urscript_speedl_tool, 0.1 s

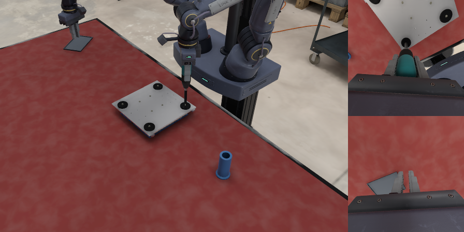R -455 748 1392, 0 100 0, -53 0 -85, 12. L 48 679 980, 0 100 0, -4 0 100, 35. Base. Camera 872, 0 67 74, 100 0 0

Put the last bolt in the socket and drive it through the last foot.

speedl(in_tool([0.000, 0.000, 0.000, 0.00, 0.00, 0.00]), a=5) # right
rq_move(228) # right
speedl(in_tool([-0.010, 0.000, 0.020, 0.00, 0.00, 0.00]), a=5) # left
rq_move(252) # left
set_base([0.000, 0.000, 0.00])
